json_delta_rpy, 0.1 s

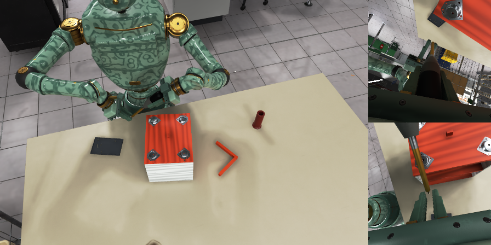R 460 0 241, 0 54 -84, 100 -1 0, 14. L 463 104 340, 6 -87 -48, 97 17 -19, 36. Base. Camera 1204 206 1219, -58 3 -82, 7 100 -2

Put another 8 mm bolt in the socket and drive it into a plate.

{"right": {"position": {"x": 1.4, "y": -9.0, "z": 3.1}, "rotation": {"roll": -0.5, "pitch": 0.1, "yaw": 0.5}, "grip": 0.16}, "left": {"grip": 0.24}}
